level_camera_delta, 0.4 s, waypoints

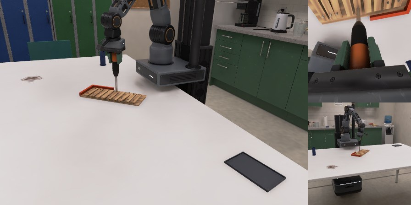R -180 283 1126, 5 99 14, -96 0 28, 33. Base. Camera 469, 1 41 91, 100 -3 0

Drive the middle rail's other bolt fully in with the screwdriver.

R500505501500500500467 B500500500
